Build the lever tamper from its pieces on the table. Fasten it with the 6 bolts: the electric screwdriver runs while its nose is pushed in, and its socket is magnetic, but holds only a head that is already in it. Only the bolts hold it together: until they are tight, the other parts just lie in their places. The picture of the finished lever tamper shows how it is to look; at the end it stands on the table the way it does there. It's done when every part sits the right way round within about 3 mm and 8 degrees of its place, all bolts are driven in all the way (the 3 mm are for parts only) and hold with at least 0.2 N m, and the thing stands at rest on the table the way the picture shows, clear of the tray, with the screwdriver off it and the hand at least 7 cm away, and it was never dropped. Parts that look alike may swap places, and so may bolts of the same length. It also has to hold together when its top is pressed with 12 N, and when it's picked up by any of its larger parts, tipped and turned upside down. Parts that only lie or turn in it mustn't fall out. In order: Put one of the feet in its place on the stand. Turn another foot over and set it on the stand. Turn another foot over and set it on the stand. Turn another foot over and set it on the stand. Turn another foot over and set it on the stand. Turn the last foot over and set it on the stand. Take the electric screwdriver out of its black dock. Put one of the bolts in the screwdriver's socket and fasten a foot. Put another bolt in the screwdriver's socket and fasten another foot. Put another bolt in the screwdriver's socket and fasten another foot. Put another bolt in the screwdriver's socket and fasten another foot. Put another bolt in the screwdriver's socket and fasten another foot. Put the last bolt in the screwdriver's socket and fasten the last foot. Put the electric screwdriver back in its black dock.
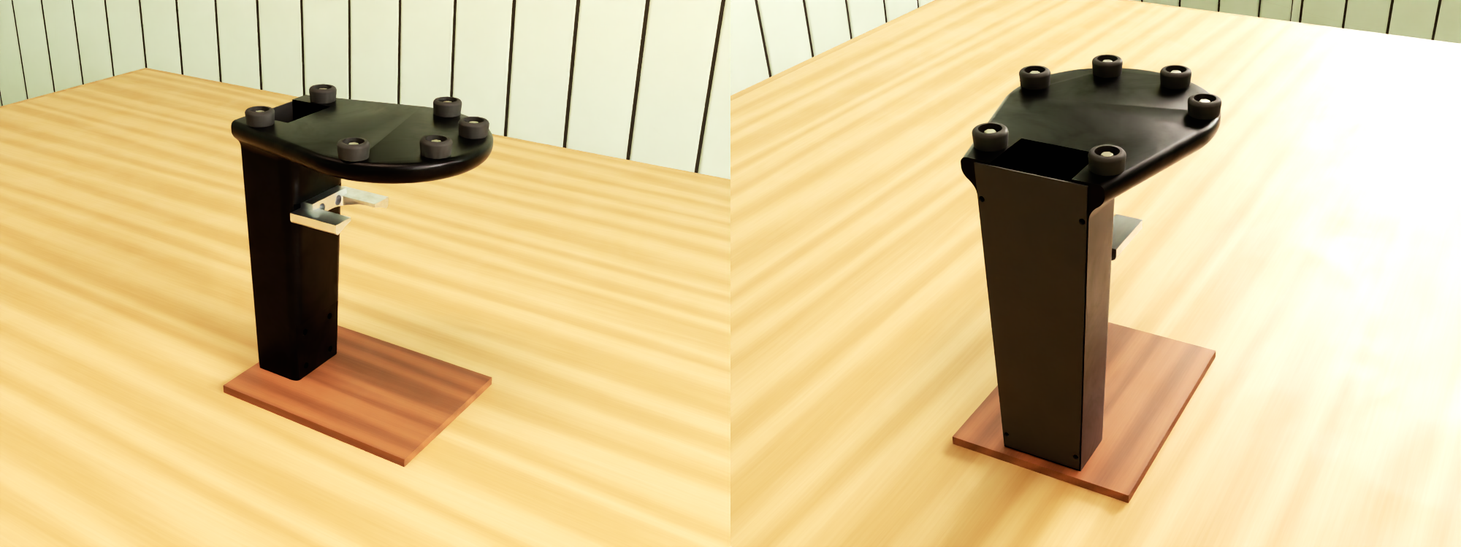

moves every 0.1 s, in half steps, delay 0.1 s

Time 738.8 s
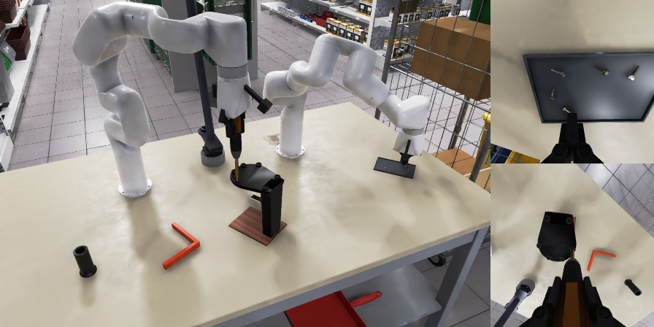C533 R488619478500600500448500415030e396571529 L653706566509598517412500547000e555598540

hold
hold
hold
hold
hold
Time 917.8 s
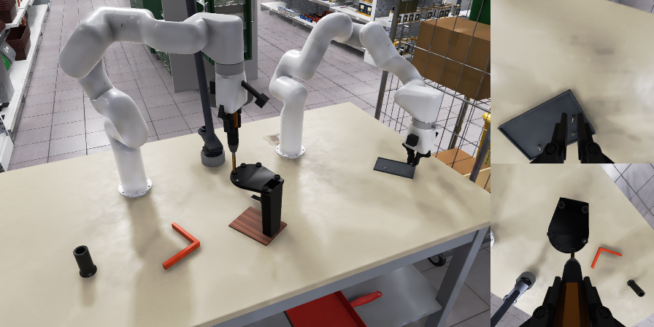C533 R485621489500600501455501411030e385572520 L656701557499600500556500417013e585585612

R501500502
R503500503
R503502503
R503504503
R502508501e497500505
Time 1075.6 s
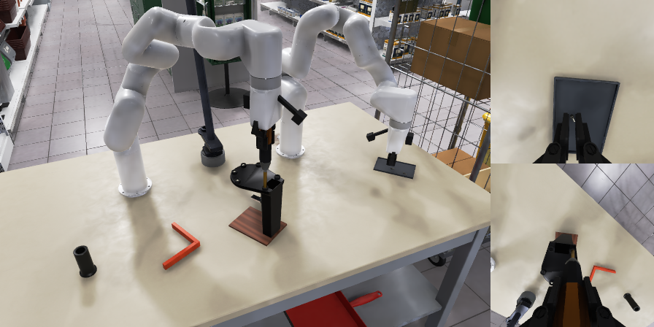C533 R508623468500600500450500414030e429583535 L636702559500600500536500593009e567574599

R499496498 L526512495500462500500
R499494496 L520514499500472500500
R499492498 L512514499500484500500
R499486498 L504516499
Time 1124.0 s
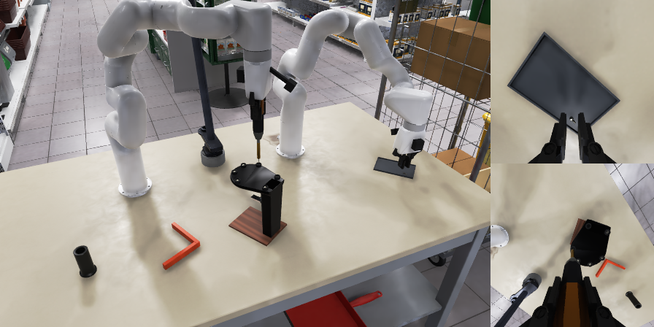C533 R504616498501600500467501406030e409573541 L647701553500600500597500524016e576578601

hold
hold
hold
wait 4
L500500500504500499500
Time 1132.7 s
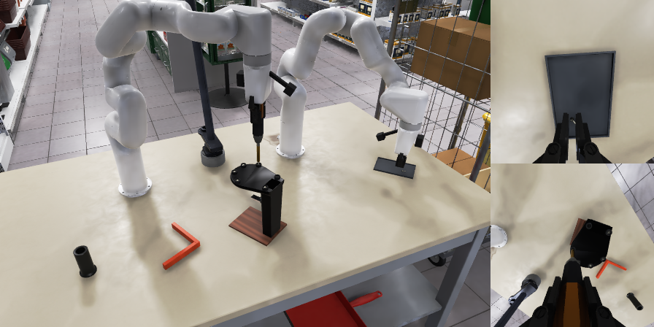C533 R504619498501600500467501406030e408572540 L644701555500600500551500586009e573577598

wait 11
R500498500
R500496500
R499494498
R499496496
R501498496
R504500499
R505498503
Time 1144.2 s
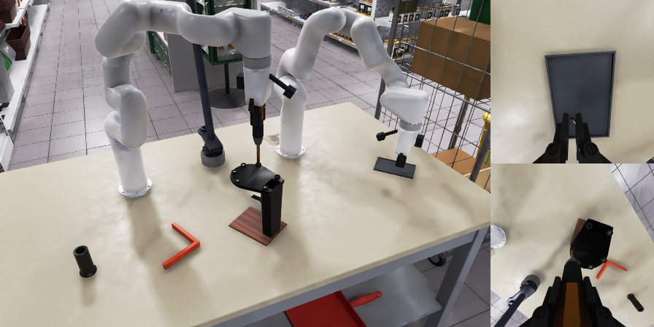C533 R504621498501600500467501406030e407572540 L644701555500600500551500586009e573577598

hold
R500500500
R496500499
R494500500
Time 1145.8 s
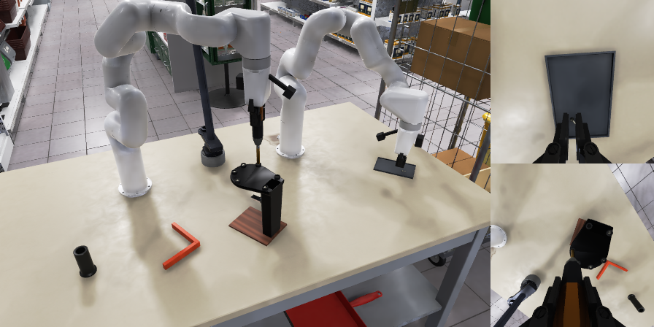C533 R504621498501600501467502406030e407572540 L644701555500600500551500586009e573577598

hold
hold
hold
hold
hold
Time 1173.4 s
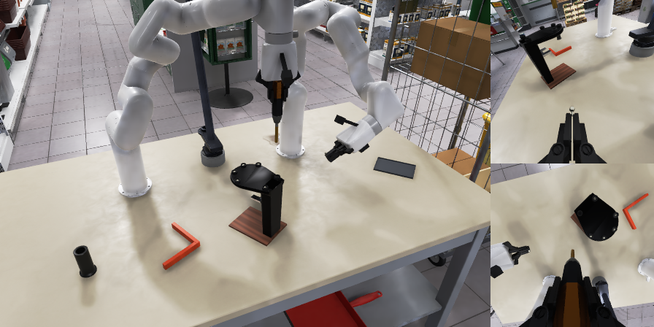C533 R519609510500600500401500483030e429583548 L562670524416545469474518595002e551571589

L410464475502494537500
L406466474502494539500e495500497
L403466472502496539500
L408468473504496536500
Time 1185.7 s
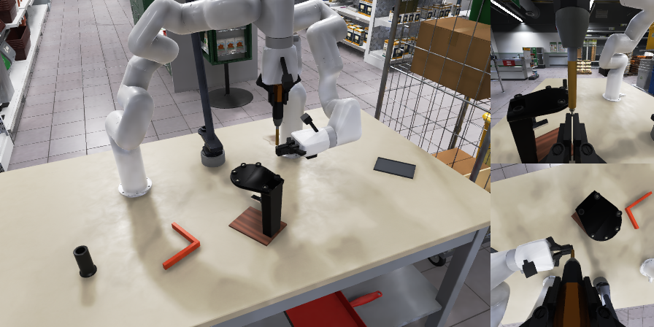C533 R519611511501600500401501483030e428583550 L522656511407505465465500594002e540571586

R500500500
R501500502
R503500503
R505502503
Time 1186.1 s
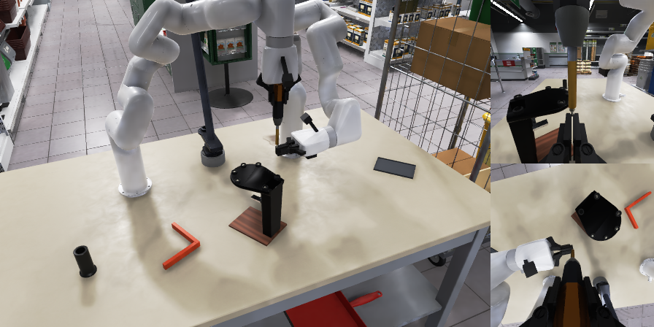C533 R520611511500600500401500483030e429583549 L522656512406504465465500594002e540571586

R505500503
R503500505
R503500503
R505500503
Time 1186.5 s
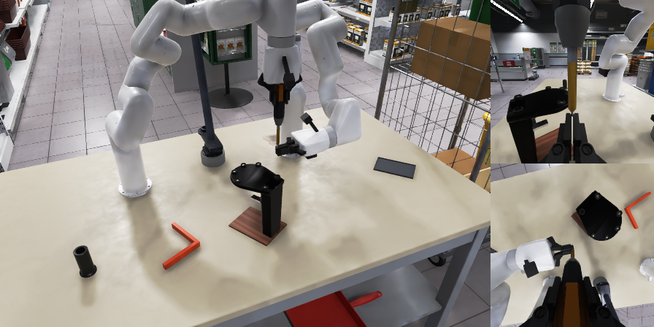C533 R520611511500600499401500483030e430584549 L522656512406504465465500594002e541571586

hold
R505500503
L500500500501500498500
L500500500503500495500
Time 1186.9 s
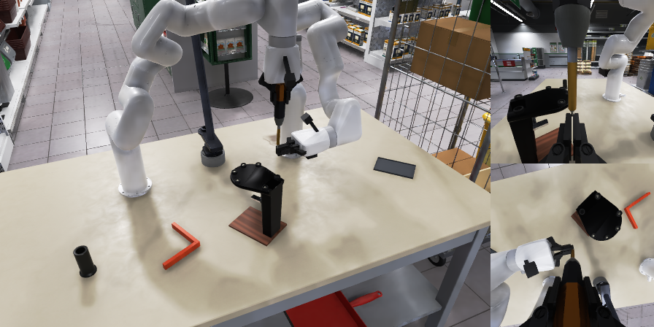C533 R521611511499600499401499483030e431585549 L522656512407504465465500594002e541571586

L500498500505500488500
L500498500506500484500
L500496500506500484500
L500496500504500491500
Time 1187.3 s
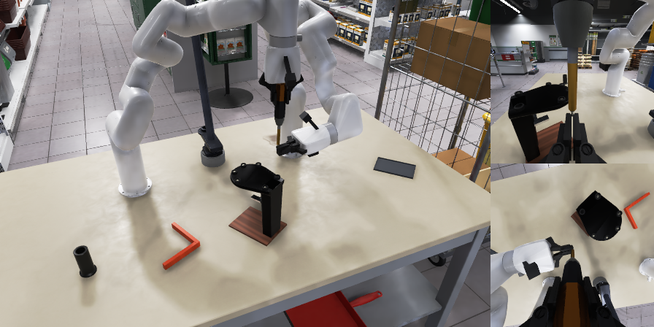C533 R521611511499600499401499483030e431585549 L523656512407513465465500594002e528572585

L499496498501500496500
hold
R502498501
hold
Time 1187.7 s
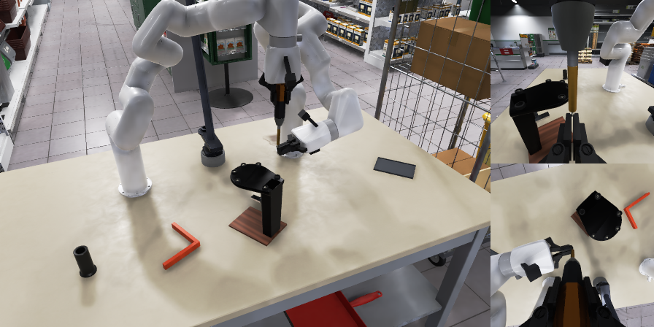C533 R521611511499600499401499483030e431585549 L523655512408518465465500594002e522573585

hold
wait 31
R501498502
R498498501
R498498499
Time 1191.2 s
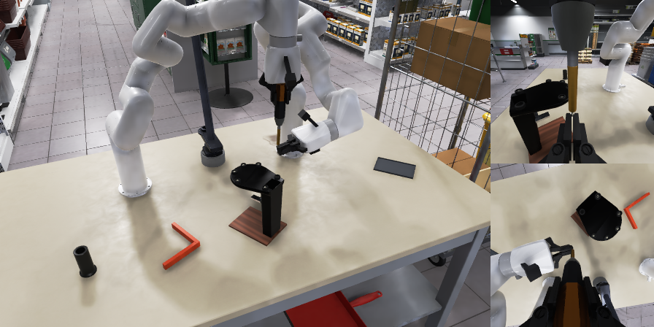C533 R521611511499600499401499483030e431585549 L523655512408518465465500594002e522573585

R495498497
R496498499e487490497
R494498500
R493498498
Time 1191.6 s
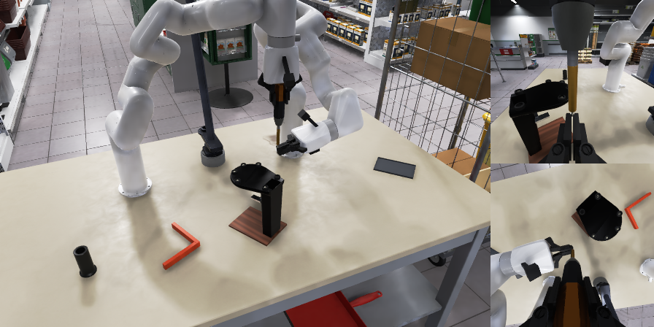C533 R520611511500600499401500483030e429583549 L523655512408518465465500594002e522573585

R493496496
R493496498
R493496498
hold
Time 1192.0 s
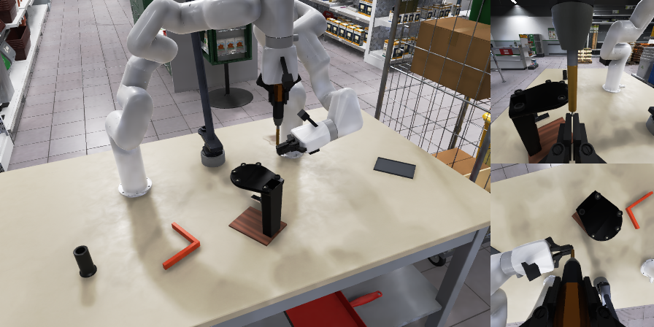C533 R520611511501600500401501483030e428582549 L522655512408518465465500594002e522573585

hold
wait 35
R500498500
R502500499 L502504501502500499514
R502500499 L502504501502500499503
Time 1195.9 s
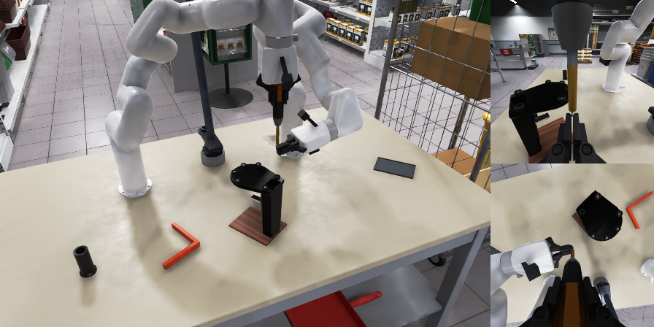C533 R520611510501600500401501483030e428582549 L522655511408518465465500594002e522573585

R500498500
R498498499 L502500501
R498498499 L505500503
R495498491500494500500 L514502505
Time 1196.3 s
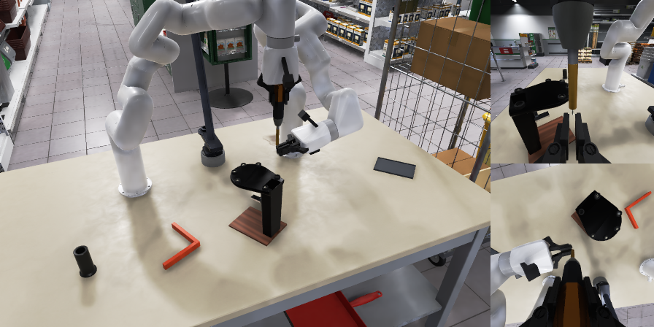C533 R520612510500600500401500483030e429583549 L523656512408518465465500594008e522573585

R493500481499486498500 L521502509
R493504467500474500500 L533500514e529494500
R495504458500460500500 L542496518
R497508449500450500500 L556494522
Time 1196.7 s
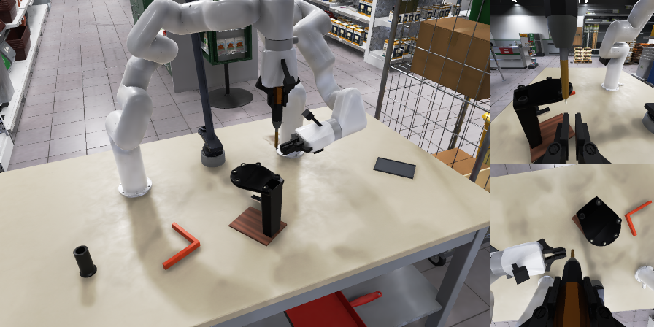C533 R519612506500600500404500472030e428582547 L527656514408518465465500594008e526572584

R497508445500444500500 L563494525
R500506438500442500500 L567492525
R501506435500440500500 L564490528
R499506436500442500500 L565488526
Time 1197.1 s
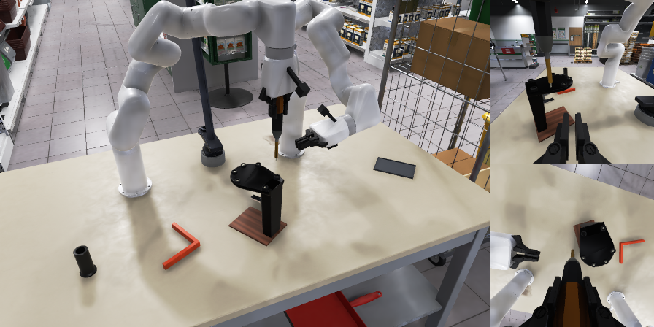C533 R518614494500600500424500436030e431584542 L541655519408518465464500593008e536571585

R499508442500446500500 L571486524
R499506457499458498500 L571488524
R500502477501474498500 L558490522
R502498491500486500500 L543492515
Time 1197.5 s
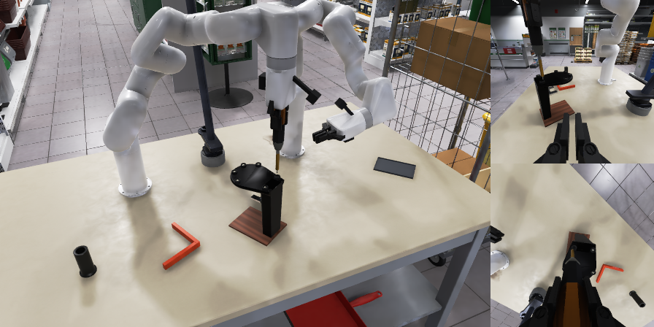C533 R518616482500600500454500411030e434587535 L556652525408518465464500593008e548570589

L527494509
L511498503
hold
hold
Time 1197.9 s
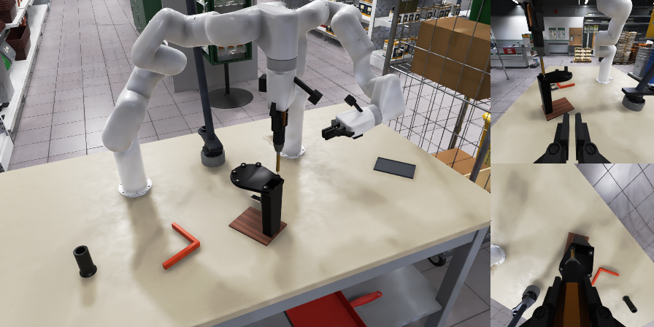C533 R518616481500600500459500409030e435587534 L562651527408518465464500593008e554571592

L500500500
hold
hold
hold
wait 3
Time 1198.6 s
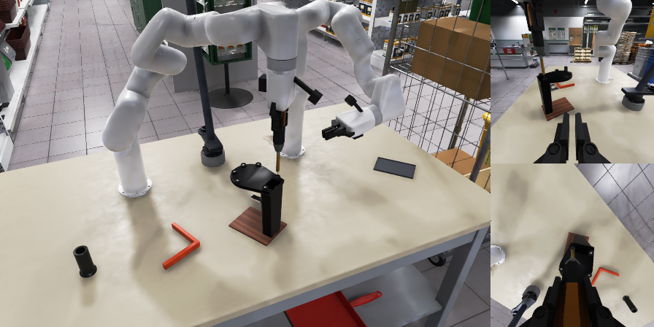C533 R518616481500600500459500409030e435587534 L562651527408518465465500594008e554571592

hold
hold
hold
hold
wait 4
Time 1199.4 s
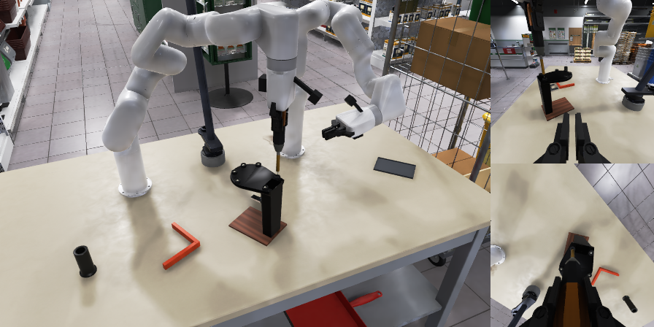C533 R518616481500600500459500409030e435587534 L562651527408518465465500594008e554571592

hold
hold
R498502501
R499504502
R499506502
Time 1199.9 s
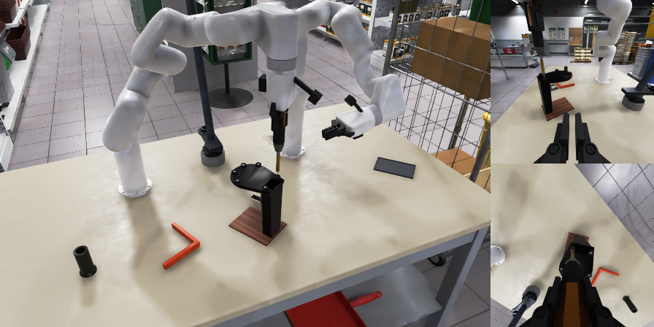C533 R518616481499600500459500409030e435587534 L562651527408518465465500594008e554571592

R497508503
R496506501
R501504502
hold
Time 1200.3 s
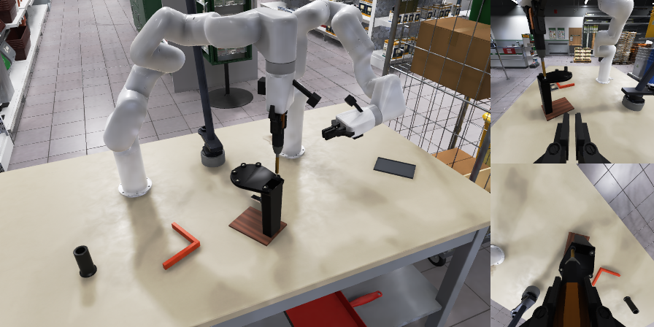C533 R518618481500600501459500409030e434586536 L562651527408518465465500594008e554571592

R502502499
R502502499
hold
hold
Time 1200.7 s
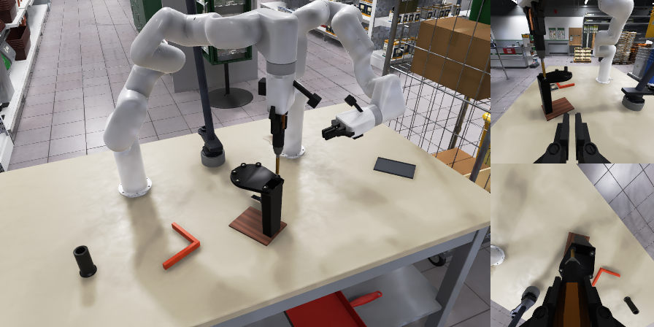C533 R518619481499600500459500409030e434586536 L562651527408518465465500594008e554571592

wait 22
R501498502
R500496500
R499498498
R498498494
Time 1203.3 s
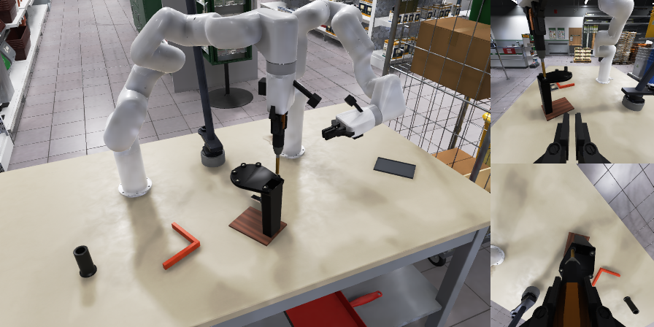C533 R518619481499600500459500409030e434586536 L562651527408518465465500594008e554571592

R501498498
R505498503
R504500507e492494500
R497498505
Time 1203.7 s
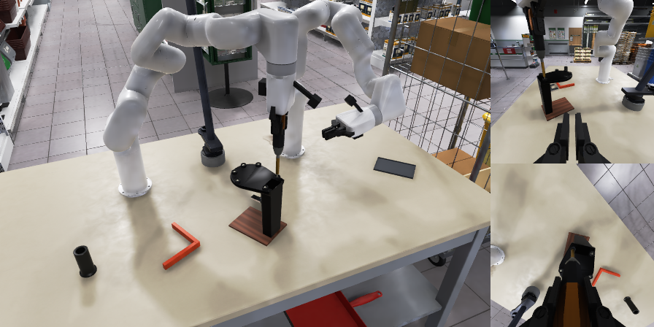C533 R518619481499600501459500409030e434586535 L562651527408518465465500594008e554571592

R494498500
R495498495
R498498494
R503500497
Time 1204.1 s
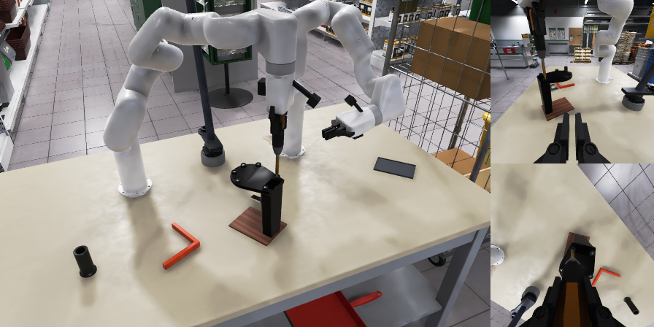C533 R517619481500600500459500409030e433585535 L562651527408518465465500594008e554571592

R505500503
R502500506
R497500505
R494500502
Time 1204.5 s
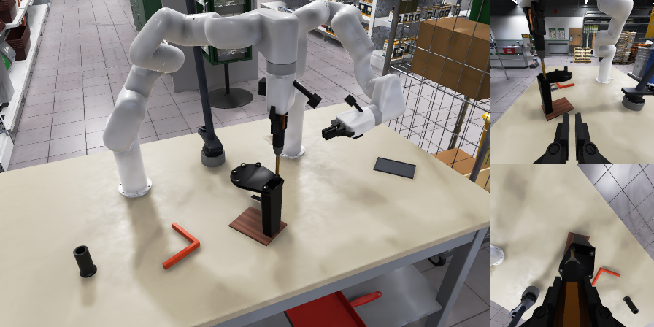C533 R518619481499600500459500409030e433586535 L562651527408518465465500594008e554571592

R497496497
R502496493
R508498498
R507500504
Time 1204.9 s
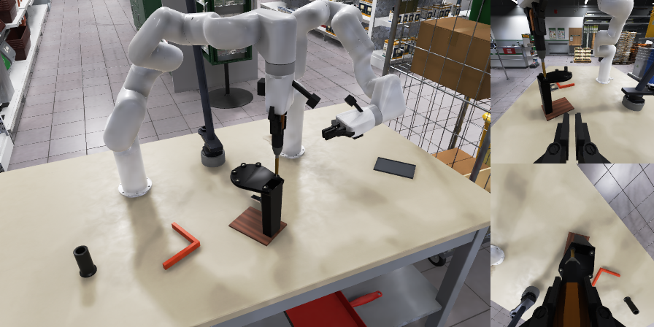C533 R517619481500600501459500409030e433585535 L562651527408518465465500594008e554571592

R503498503
R496498499
R495498497
hold
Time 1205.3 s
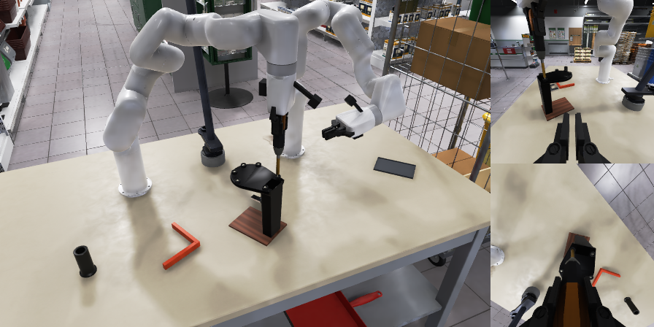C533 R518619481499600501459500409030e433586535 L562651527408518465465500594008e554571592

hold
hold
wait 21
R500500500
hold
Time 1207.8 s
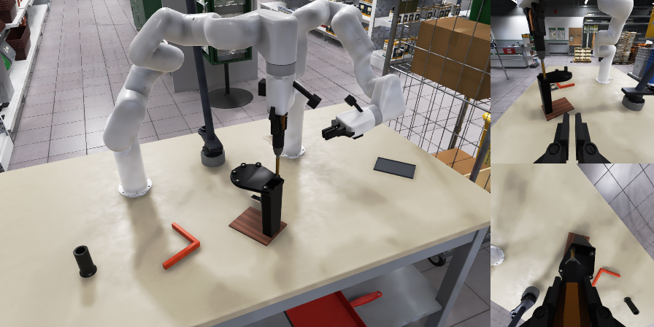C533 R518619481500600500459500409030e433585535 L562651527408518465465500594008e554571592

R502502499
R501502498
R502504499
R502504499
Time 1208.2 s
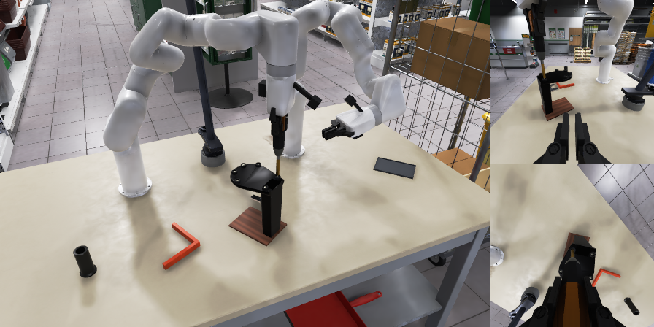C533 R518620481499600500459500409030e433586535 L562651527408518465465500594008e554571592

hold
R500502500
R502502499
R504500499
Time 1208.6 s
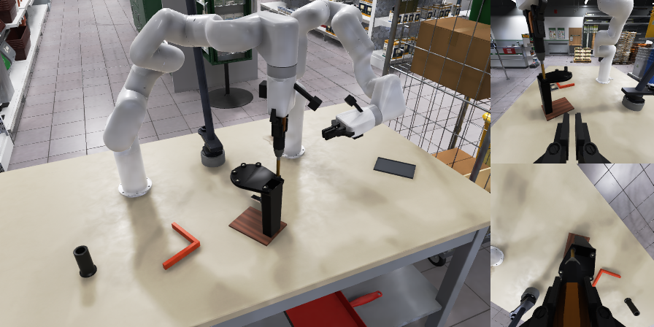C533 R518621481500600501459500409030e434586536 L562651527408518465465500594008e554571592

R502500499
R498500501
R494502502
R492502500
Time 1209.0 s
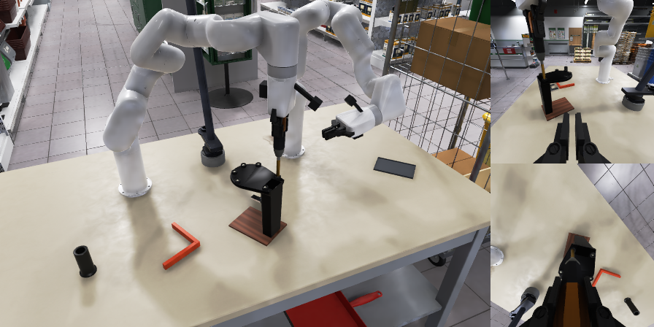C533 R518621481499600500459500409030e434586536 L562651527408518465465500594008e554571592

R494502502
R501500502
R505500503
R507500502
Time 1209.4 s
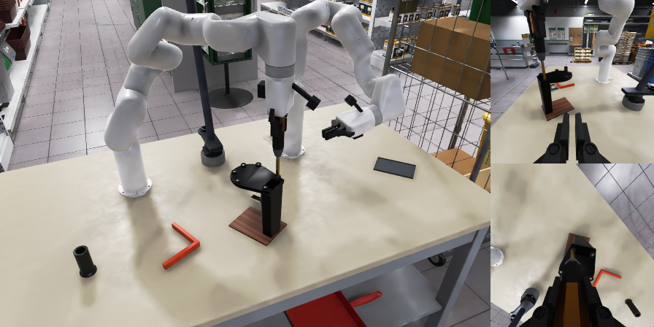C533 R518621481500600500459500409030e432585536 L562651527408518465465500594008e554571592

hold
R500500500
R497500497
R497502495
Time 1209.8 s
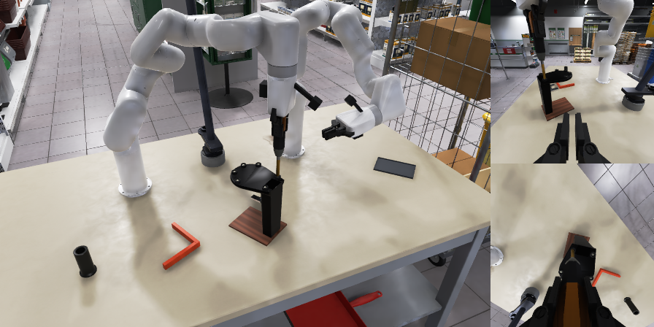C533 R518621481499600500459500409030e434586536 L562651527408518465465500594008e554571592

R497502495
R497502497500500500500
hold
hold
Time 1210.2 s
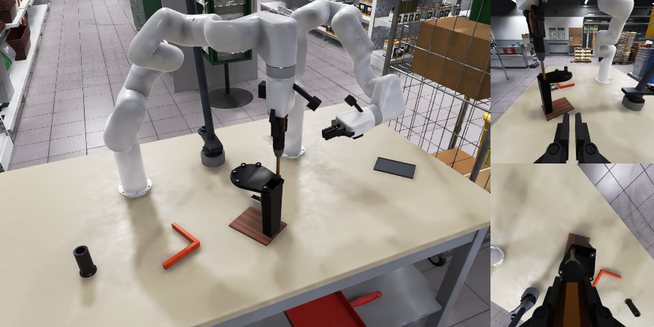C533 R518621481500600501459501409030e433585536 L562651527408518465465500594008e554571592

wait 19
R500502500
R501502502
hold
R501502504
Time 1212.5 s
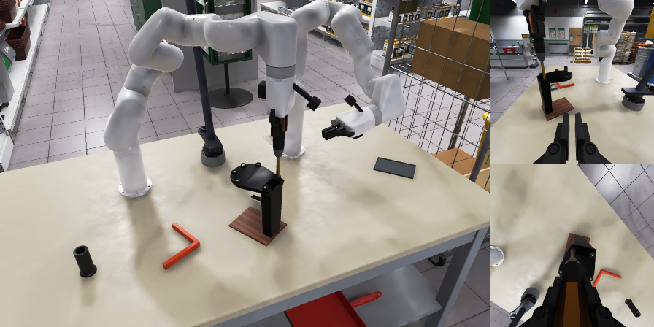C533 R518621481500600501459501409030e433585536 L562651527408518465465500594008e554571592

R501504504
R501508504
R501510502
R500510500
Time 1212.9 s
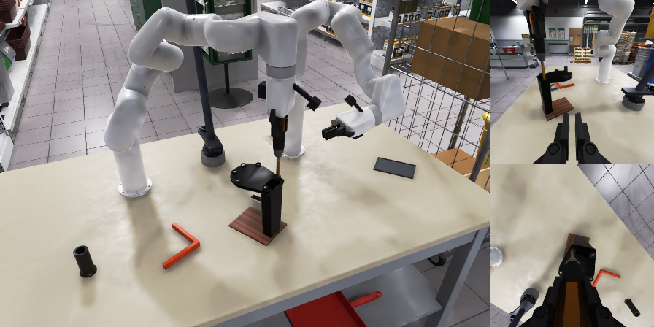C533 R518621481500600500459500409030e433585537 L562651527408518465465500594008e554571592

hold
R500510500
hold
hold
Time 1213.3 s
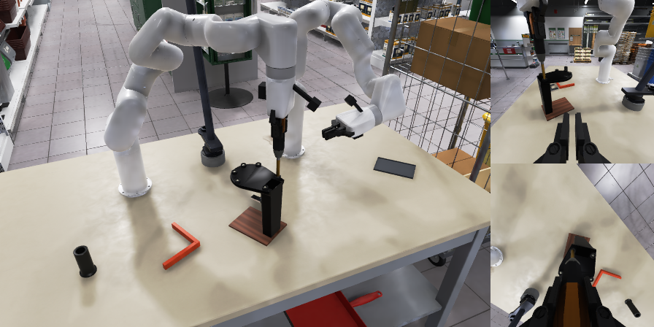C533 R518621481500600500459500409030e433585537 L562651527408518465465500594008e554571592

hold
hold
hold
hold
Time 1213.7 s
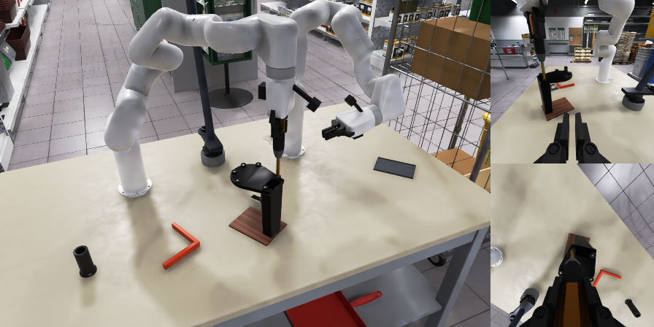C533 R518621481500600500459500409030e433585537 L562651527408518465465500594008e554571592

hold
hold
hold
R501508502
